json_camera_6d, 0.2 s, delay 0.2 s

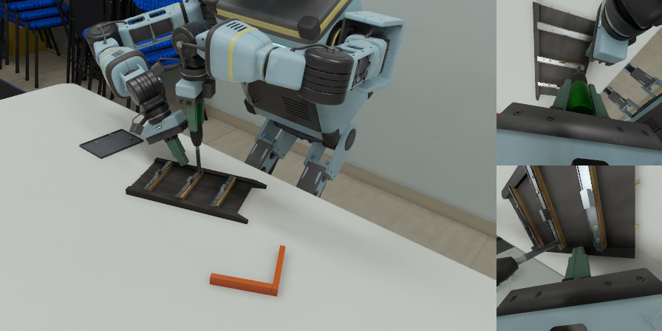R -170 -14 1341, 43 86 27, -83 26 49, 0. L -124 -104 1233, -3 82 58, 31 -54 78, 31. Base. Camera 1461, 8 -86 -50
{"right": {"position": [-0.170, -0.014, 1.341], "rotation": [-0.348, 0.432, -0.832, -0.833, 0.264, 0.486], "gripper": 0.000}, "left": {"position": [-0.124, -0.104, 1.233], "rotation": [-0.951, -0.199, 0.235, 0.307, -0.542, 0.782], "gripper": 0.031}, "base": [0.000, 0.000, 0.000]}

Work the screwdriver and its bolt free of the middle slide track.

{"right": {"position": [-0.171, 0.002, 1.350], "rotation": [-0.350, 0.438, -0.828, -0.839, 0.247, 0.485], "gripper": 0.000}, "left": {"position": [-0.122, -0.105, 1.236], "rotation": [-0.951, -0.202, 0.233, 0.306, -0.529, 0.791], "gripper": 0.021}, "base": [0.000, 0.000, 0.000]}
